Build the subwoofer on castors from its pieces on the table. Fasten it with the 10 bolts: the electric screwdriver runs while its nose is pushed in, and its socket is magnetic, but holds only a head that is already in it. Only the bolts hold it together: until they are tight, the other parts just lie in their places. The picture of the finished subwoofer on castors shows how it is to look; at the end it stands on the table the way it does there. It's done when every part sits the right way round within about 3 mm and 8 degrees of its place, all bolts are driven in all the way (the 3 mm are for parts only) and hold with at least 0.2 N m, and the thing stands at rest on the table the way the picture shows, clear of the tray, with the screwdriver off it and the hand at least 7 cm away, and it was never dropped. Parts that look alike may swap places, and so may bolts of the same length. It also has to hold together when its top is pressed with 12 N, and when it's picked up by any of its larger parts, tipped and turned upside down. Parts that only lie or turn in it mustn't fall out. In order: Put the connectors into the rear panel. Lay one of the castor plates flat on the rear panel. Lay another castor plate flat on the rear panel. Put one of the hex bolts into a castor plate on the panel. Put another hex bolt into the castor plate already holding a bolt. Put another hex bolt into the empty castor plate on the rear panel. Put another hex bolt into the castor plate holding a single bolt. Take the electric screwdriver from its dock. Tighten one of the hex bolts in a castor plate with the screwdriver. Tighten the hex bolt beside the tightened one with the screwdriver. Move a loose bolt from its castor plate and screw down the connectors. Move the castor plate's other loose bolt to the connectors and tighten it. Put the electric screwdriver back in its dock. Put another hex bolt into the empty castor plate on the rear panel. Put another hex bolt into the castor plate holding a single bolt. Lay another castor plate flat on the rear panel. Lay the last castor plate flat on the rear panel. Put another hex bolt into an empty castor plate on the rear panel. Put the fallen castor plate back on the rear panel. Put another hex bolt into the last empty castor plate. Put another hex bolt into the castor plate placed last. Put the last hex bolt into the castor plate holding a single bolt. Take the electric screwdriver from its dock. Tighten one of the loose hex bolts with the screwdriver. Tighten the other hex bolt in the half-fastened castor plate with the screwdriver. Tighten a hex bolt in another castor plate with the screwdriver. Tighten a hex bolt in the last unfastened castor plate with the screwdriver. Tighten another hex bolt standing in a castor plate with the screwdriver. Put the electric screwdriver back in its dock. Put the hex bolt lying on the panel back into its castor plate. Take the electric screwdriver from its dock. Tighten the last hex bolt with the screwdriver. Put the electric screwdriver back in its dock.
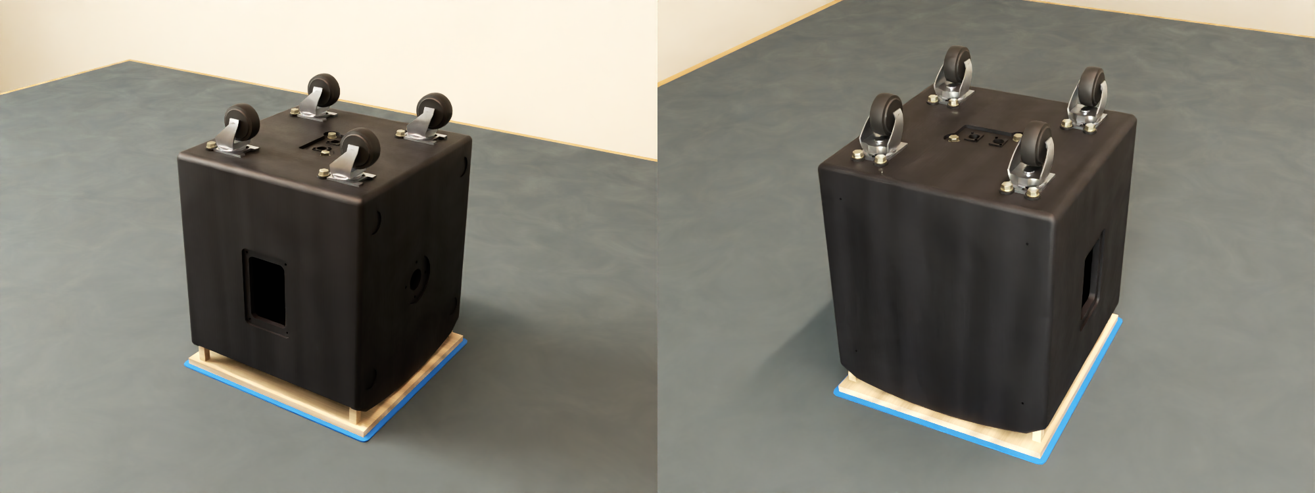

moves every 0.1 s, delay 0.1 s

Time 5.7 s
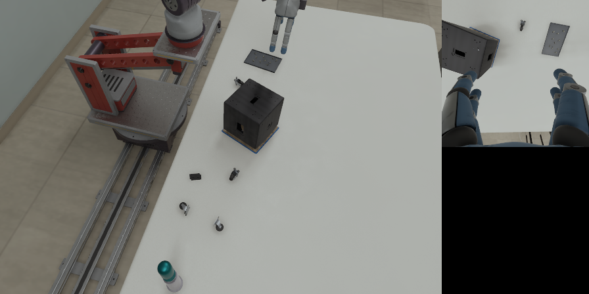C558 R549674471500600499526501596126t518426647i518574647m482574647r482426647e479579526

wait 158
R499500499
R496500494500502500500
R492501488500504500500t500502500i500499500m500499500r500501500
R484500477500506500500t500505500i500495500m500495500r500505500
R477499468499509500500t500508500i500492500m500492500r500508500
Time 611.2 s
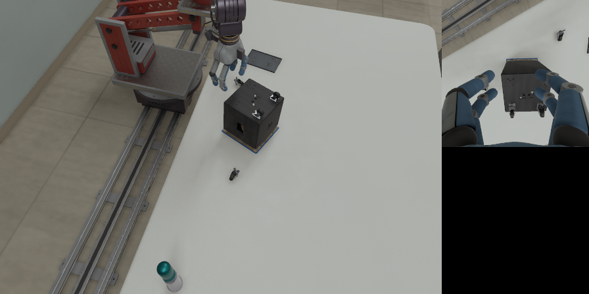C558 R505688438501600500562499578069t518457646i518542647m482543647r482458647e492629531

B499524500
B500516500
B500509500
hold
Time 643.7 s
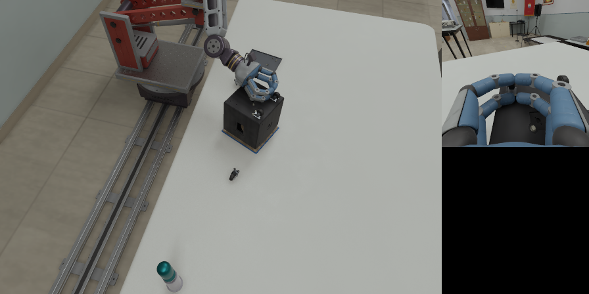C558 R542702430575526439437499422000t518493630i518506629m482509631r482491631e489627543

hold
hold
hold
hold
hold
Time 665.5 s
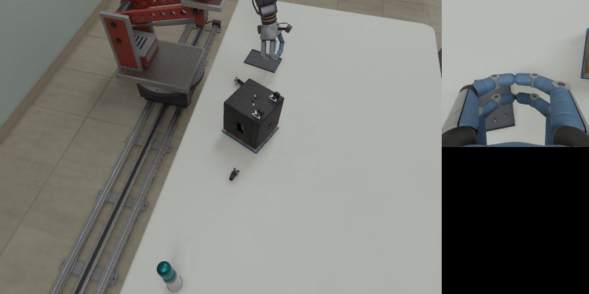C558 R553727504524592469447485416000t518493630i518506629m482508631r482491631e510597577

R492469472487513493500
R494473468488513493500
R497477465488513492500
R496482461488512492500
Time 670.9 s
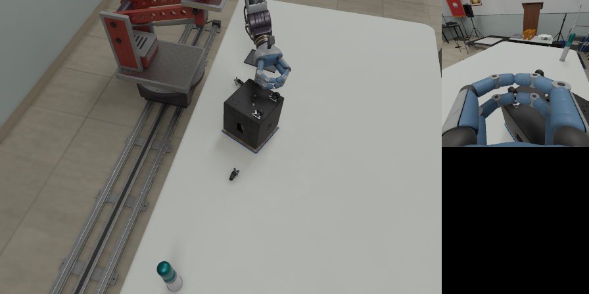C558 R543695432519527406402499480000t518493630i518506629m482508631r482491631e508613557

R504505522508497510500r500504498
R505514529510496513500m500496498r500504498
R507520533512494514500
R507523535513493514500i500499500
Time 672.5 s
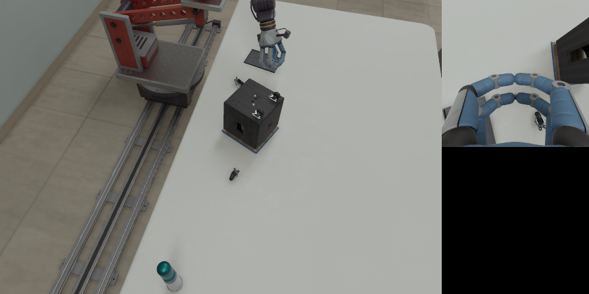C558 R552727490525586455440476423000t518492630i518506630m482508631r482491631e510600572

R506522539510485500500
R504521537509485499500i500499499
R502521535509486499500
R501521532509487498500
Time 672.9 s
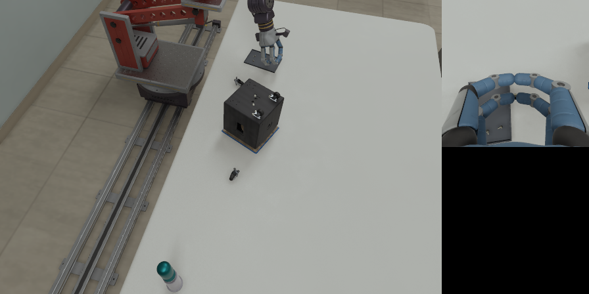C558 R554736506532591472458487410000t518492630i518506630m482508631r482491631e511601572

R502521531508488497500
R502518524506491497500
R502516517504494497500
R501513509503496498500
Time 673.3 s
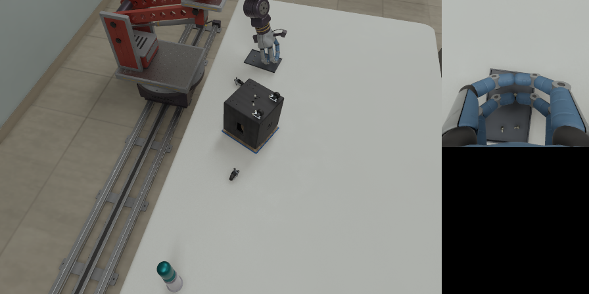C558 R555744518538592486472497404000t518493630i518506630m482508631r482491631e512604568

R501511504
R501508501
R501505501
R500502500
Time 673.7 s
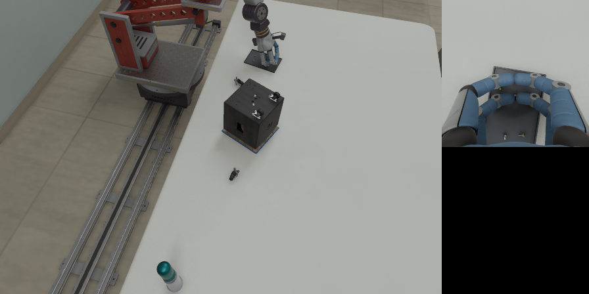C558 R555749520539591489474500403000t518493630i518506630m482509631r482491631e513607565

hold
hold
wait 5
Rt500499500i500500499m500498499r500503499
Rt500497500i500503500m500501499r500499499
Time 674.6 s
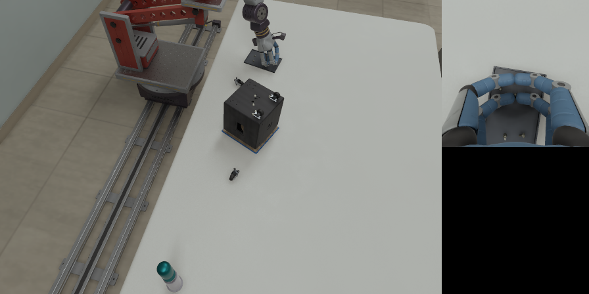C558 R555749520539591489474500403000t518493630i518506630m482508631r482491631e513607565

Rt500495501i500506501m500504500r500497500
Ri500506501m500505500r500496500
Rr500496501
Rm500504501r500496501
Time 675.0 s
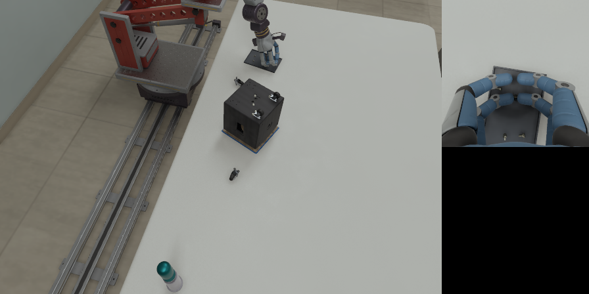C558 R555749520539591489474500403008t518488631i518512630m482511630r482489630e513607565

Rm500503501
Rr500497501
Rm500502501
hold
hold
hold
Rr500499501
hold
hold
Rm500501502r500499502
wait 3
Rm500501501
hold
hold
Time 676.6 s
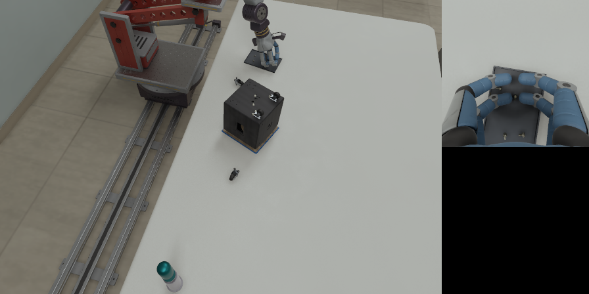C558 R555749520539591489474500403010t518487631i518513630m482513631r482487631e513607565

hold
Rr500500501
Rm500500501
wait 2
R500498500
R499495500499499500500
R499491499499496501500m500500499
R497490499498492501500t500498500i500502500m500501499r500499499
R496489499497484502500t500495500i500505500m500505499r500495499
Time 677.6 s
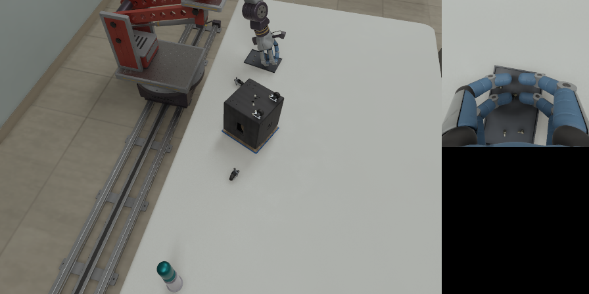C558 R555747520539591489476499403010t518487631i518513630m482513632r482486632e512605567

R494490498496477502500t500491500i500509500m500508500r500492499
R494492497495471503500t500489501i500511500m500511500r500489500
R493495496494469504500t500489501i500512500m500511500r500489500
R495496496494467504500t500489501i500512501m500512500r500488500
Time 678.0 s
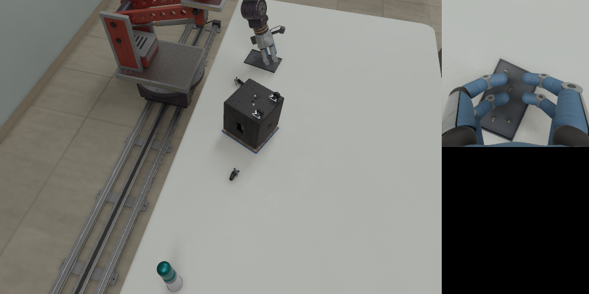C558 R553743520538592496507493401026t518479631i518520630m482520631r482480631e509604567

R495497496494467504500t500489504i500512505m500512505r500488505
R496497496494469504500t500489508i500511509m500512509r500488509
R497497496495471503500t500489512i500508511m500510512r500490512
R498497497495470503500t500489511i500507510m500510511r500490511
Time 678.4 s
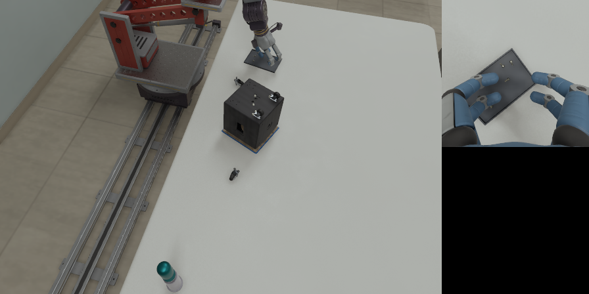C558 R550741518533594504551486415054t519465636i518535635m482535635r482465635e509605566

R498496498494468504500t500489506i500511507m500511507r500489507
R499495498493467504500t500489503i500513505m500511504r500489504
R500496499494468504500t500489500i500514502m500512501r500489501
R500496499494470504500t500489500i500513501m500512500r500489500
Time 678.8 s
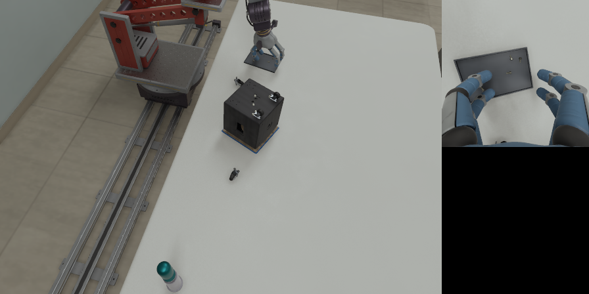C558 R549740517525596509584483449081t519451647i518547646m482548646r482451646e510605566

R500496500495470504500t500489500i500512500m500512500r500488500
R500495501494469503500t500490500i500512500m500512500r500488500
R501496502494468504500t500489500i500511500m500511500r500488500
R500496504494468504500t500490500i500511500m500511500r500489500
